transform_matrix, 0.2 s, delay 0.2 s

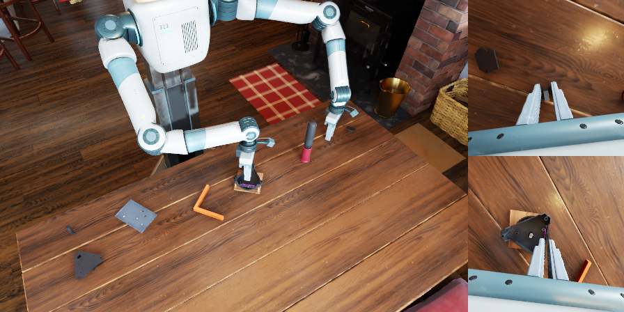R 581 51 104, 5 -3 -100, 76 -65 5, 8. L 508 565 14, 0 0 -100, 48 -87 0, 23. Base. Camera 1318 -409 1220, -58 31 -75, 49 87 -2
right matrix: 0.646 0.762 0.047 0.581 0.763 -0.645 -0.026 0.051 0.010 0.053 -0.999 0.104; gripper: 0.008
left matrix: 0.875 0.485 0.002 0.508 0.485 -0.875 0.002 0.565 0.003 -0.001 -1.000 0.014; gripper: 0.023
base: 0.000 0.000 0.000

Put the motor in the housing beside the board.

right matrix: 0.646 0.762 0.048 0.581 0.764 -0.645 -0.026 0.051 0.012 0.054 -0.998 0.104; gripper: 0.009
left matrix: 0.875 0.485 0.004 0.508 0.485 -0.875 0.002 0.565 0.004 0.000 -1.000 0.014; gripper: 0.000
